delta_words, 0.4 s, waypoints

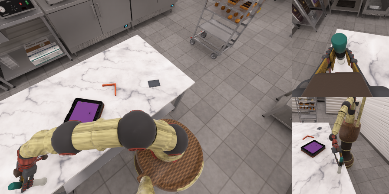R -690 871 -91, -41 71 -57, -81 1 59, 34. Base. Camera 1025, 1 87 49, 100 -1 0

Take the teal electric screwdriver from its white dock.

R left 1 up 48 away 1 tipaway 0 close 13 B500500500
